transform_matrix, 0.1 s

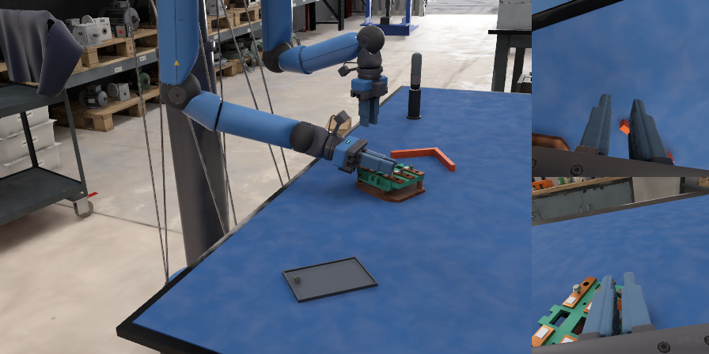R 506 -91 78, 98 1 -20, 1 -100 2, 11. L 365 168 97, 0 -1 -100, 44 90 -1, 22. Base. Camera 852 -1228 559, -47 79 -39, 87 49 -6
right matrix: 0.200 0.011 0.980 0.506 0.023 -1.000 0.006 -0.091 0.980 0.021 -0.200 0.078; gripper: 0.011
left matrix: -0.900 0.436 -0.001 0.365 0.436 0.900 -0.006 0.168 -0.002 -0.006 -1.000 0.097; gripper: 0.022
base: 0.000 0.000 0.000

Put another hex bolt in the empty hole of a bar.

right matrix: 0.201 0.010 0.979 0.505 0.022 -1.000 0.006 -0.093 0.979 0.021 -0.201 0.077; gripper: 0.000
left matrix: -0.900 0.436 -0.001 0.365 0.436 0.900 -0.006 0.168 -0.001 -0.005 -1.000 0.097
